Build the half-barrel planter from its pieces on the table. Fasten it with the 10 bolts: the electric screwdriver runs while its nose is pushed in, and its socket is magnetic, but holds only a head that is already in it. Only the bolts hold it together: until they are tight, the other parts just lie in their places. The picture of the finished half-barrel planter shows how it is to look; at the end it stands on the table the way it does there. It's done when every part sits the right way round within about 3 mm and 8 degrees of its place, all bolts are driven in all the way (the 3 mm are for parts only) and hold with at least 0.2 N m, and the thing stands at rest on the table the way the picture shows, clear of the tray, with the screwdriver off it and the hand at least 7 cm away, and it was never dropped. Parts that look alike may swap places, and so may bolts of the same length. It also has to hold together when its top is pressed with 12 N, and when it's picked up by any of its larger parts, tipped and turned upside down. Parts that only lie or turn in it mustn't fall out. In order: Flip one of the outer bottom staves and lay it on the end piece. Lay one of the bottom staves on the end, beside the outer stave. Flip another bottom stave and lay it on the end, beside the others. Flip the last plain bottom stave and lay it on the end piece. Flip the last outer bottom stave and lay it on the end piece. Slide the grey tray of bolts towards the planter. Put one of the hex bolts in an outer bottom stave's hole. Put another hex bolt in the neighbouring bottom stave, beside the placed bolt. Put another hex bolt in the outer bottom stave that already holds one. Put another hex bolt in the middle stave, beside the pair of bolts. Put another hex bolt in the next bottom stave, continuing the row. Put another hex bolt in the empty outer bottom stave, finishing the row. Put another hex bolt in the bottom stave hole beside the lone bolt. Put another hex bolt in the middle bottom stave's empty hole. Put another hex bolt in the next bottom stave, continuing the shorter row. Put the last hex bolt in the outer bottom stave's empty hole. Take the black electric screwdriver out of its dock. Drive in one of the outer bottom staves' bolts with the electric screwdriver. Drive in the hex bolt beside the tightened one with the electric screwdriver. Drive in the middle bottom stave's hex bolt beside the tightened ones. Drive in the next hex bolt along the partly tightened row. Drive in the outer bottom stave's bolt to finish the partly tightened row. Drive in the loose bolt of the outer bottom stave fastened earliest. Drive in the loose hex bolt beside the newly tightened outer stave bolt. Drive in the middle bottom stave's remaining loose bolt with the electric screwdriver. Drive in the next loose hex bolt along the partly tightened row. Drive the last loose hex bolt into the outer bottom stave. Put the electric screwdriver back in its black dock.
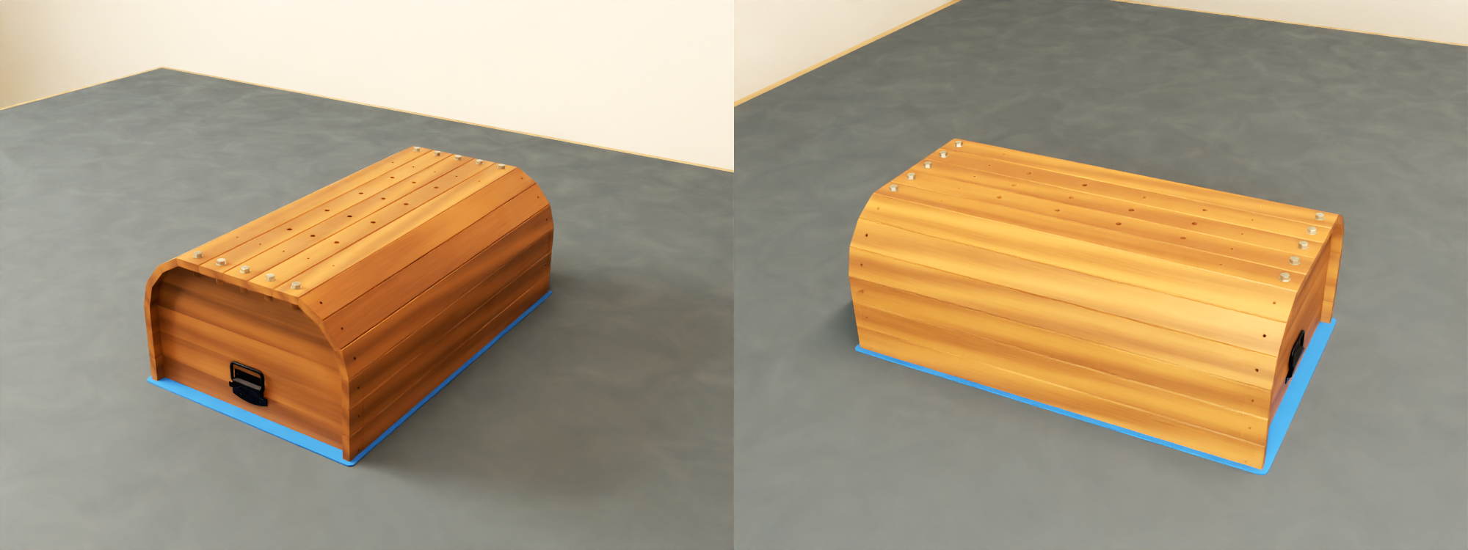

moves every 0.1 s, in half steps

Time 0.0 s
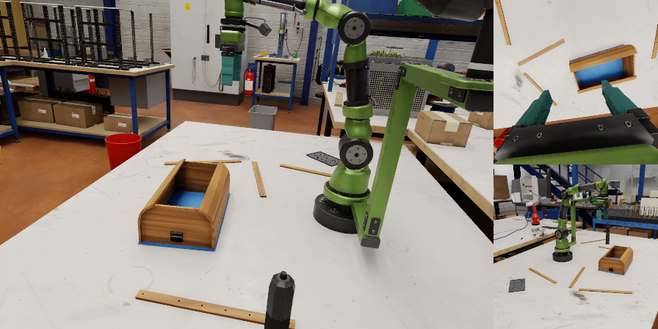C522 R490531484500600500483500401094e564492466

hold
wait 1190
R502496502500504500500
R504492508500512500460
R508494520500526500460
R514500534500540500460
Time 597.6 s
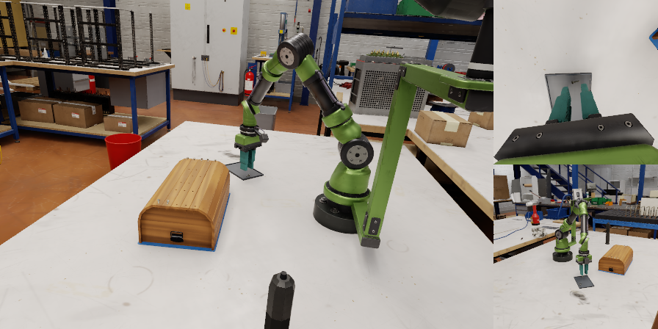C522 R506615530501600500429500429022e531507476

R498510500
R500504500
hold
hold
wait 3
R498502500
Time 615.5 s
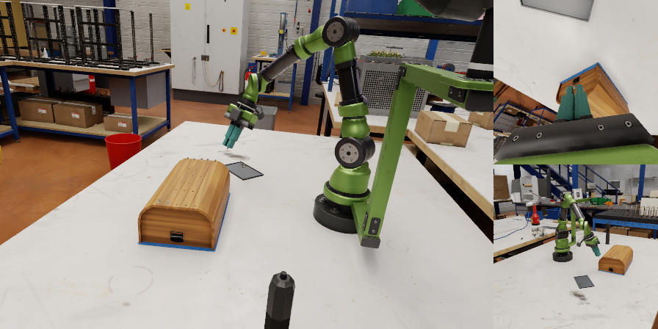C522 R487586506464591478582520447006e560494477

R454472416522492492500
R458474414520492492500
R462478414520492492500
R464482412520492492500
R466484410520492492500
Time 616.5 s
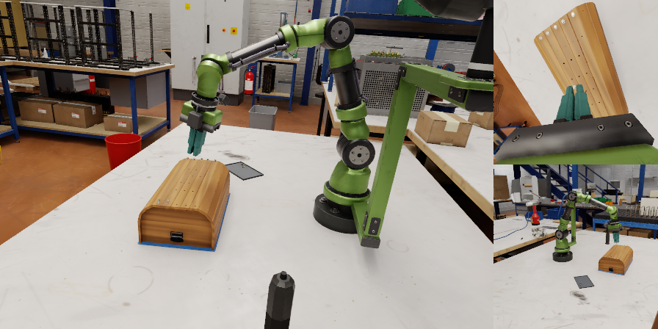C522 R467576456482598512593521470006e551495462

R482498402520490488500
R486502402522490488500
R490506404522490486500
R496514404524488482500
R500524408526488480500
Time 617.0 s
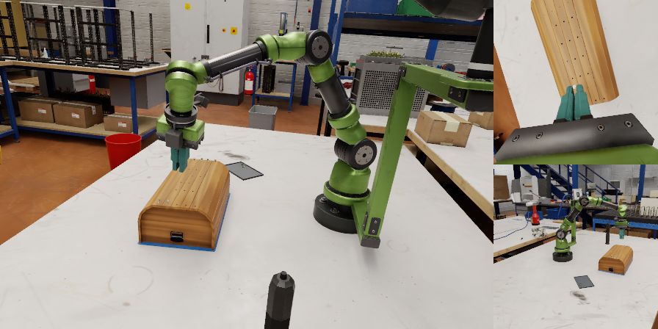C522 R464577430493595531598512483006e535505448

R500536416524488482500
R502546432522488484500
R504550456516492486500
R502544478510496490500
R500530494504498496500
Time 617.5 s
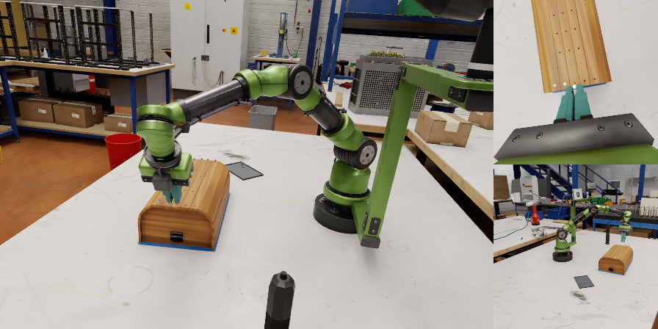C522 R464588414503588548600500493006e524522431

R500518502
hold
R500502500
hold
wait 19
R500500504
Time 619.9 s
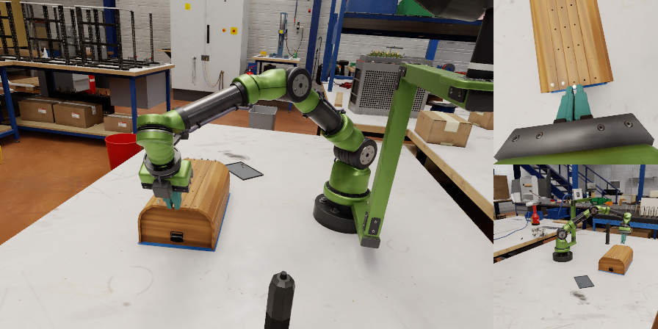C522 R464591414503588548600500493006e524522431

R498504510
R498506512
R498504510
R500504508
R500504504
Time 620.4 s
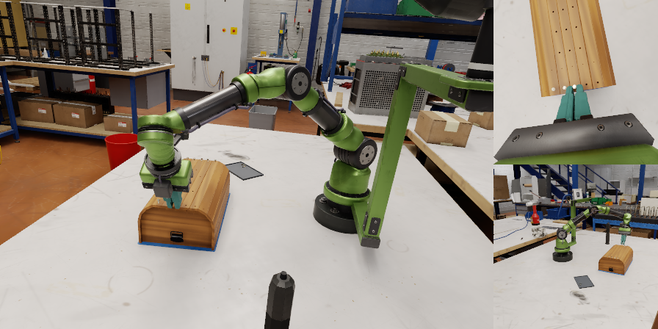C522 R464592417503588548600500493006e524522432

R500504500
hold
R500504500
hold
R500502500
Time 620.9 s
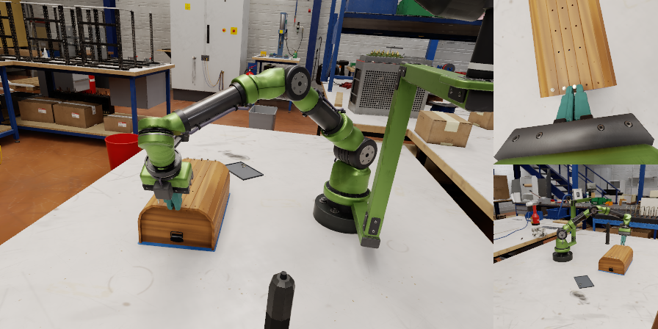C522 R464593417503588548600500493006e524522432

R500502500
hold
hold
hold
hold
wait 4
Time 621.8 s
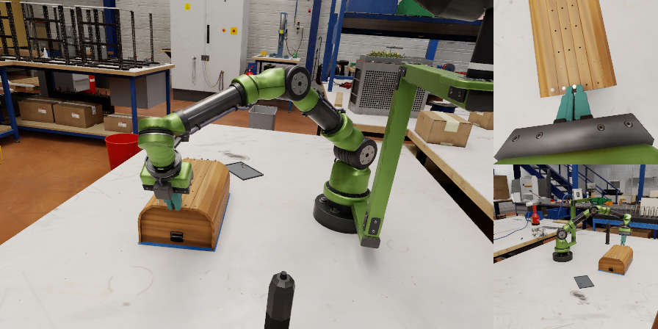C522 R464593417503588548600500493006e524522432

hold
R500498500
hold
R500496500
hold
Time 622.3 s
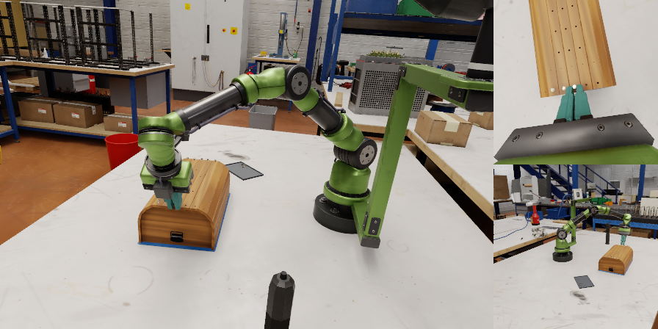C522 R464592417503588548600500493006e524522432

R498498500
R498500502
R500502502
R500502500
R500502500
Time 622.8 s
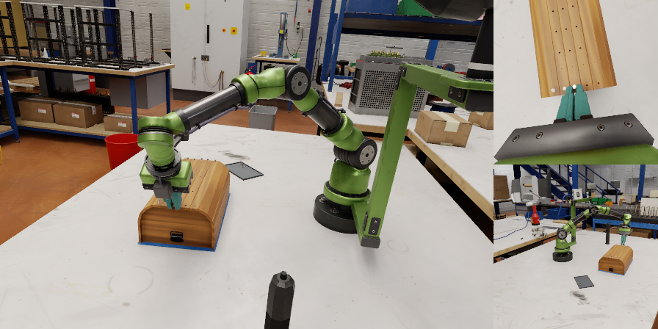C522 R464593417503588548600500493006e524522432

R500504500
hold
hold
hold
hold
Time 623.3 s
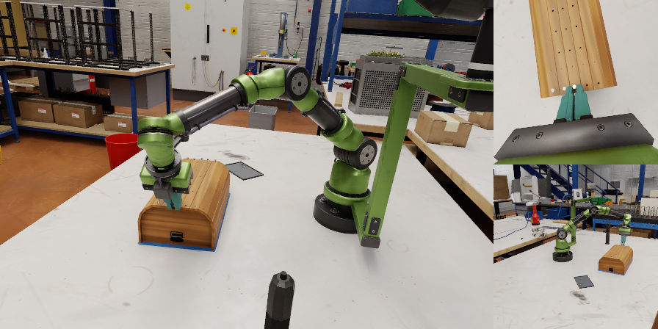C522 R464593417503588548600500493006e524522432

hold
hold
hold
hold
R500502498500500500500
R500500498
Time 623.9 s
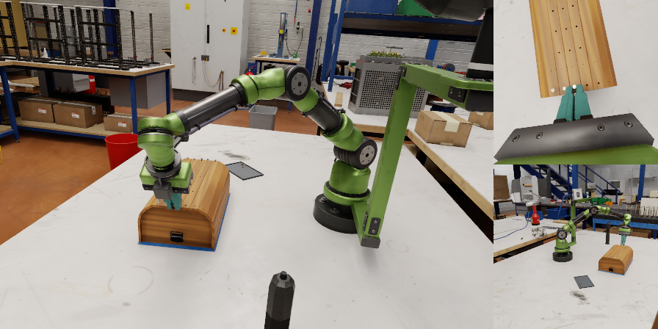C522 R464593417503588548600500493006e524522432

R502498498
R502496500
R500496500
hold
hold
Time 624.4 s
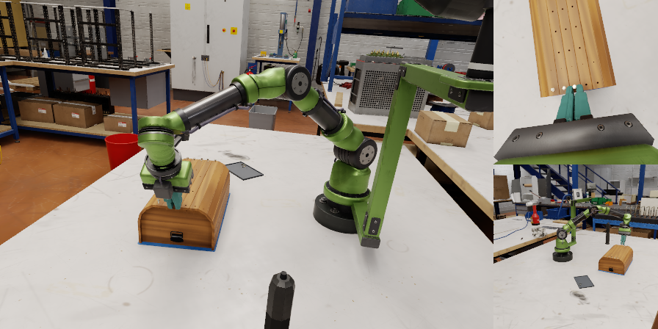C522 R464592417503588548600500493006e524522432

R500502502
hold
R500504502
hold
R500504500
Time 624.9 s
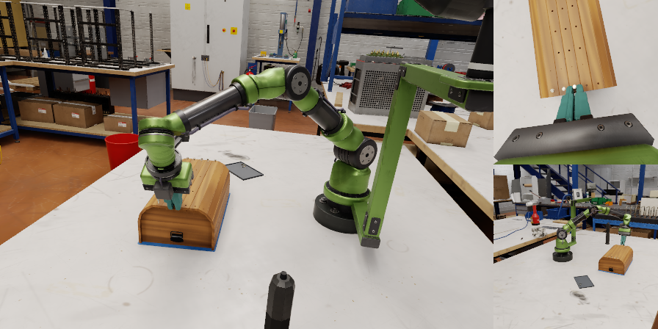C522 R464593417503588548600500493006e524522432

hold
hold
hold
hold
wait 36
R500500500500500500514
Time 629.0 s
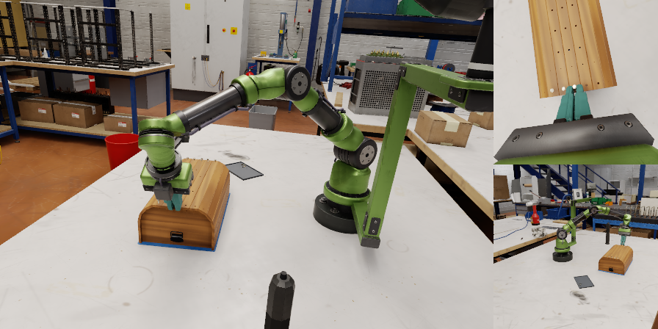C522 R464593417503588548600500493006e524522432

R500500500500500500504
hold
R500496498
R500492496
R500482496500502500500
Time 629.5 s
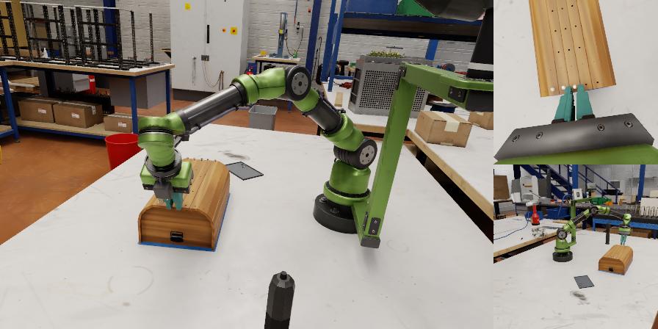C522 R464592416503588548600500493010e524522432

R500470500498504502500
R496458514494508506500
R494450534490514508500
R494454558490518508500
R494462576488518508503
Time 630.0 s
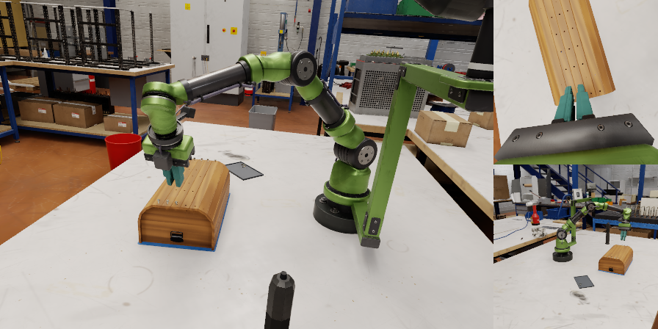C522 R463581426503591541598505481010e527515438

R496472590488518508500
R500478596490516508500
R502486598492514506500
R504494600492514504503
R508500600492514504496
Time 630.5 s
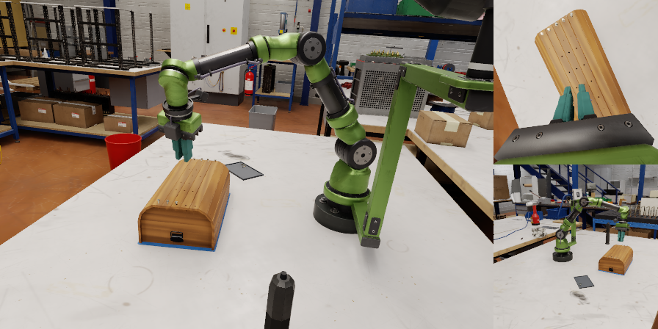C522 R463576453503595532594509466013e534504454

R510502600492512504500
R514504598492512504500
R518506596494512504500
R520510596494512504500
R522512594492512504500
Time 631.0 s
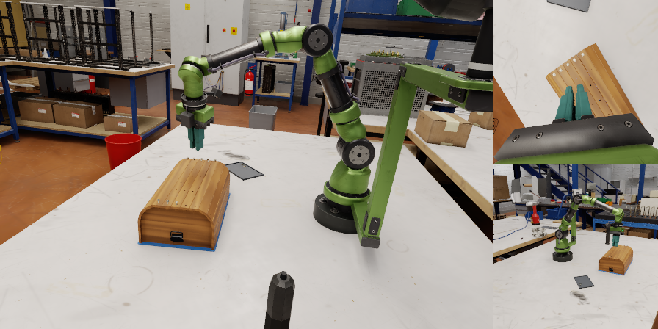C522 R468578479502597525589510455008e541500464

R524512592492512504500
R528514592494512502500
R532516592494512502500
R534516592492512502500
R536518592492512502500
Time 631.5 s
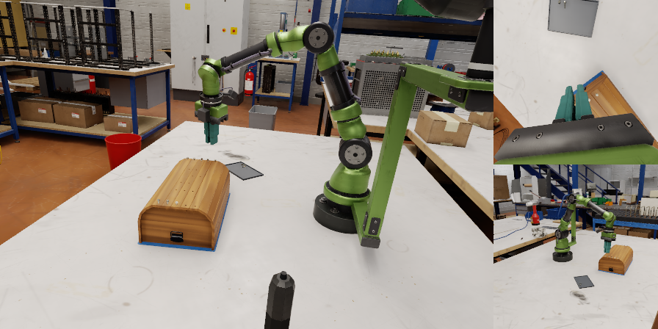C522 R476582502502598518583508446008e545498472

R538522592494512502500
R540526590494514504500
R542530586492514504500
R544534582490514502500
R544538580490514502500
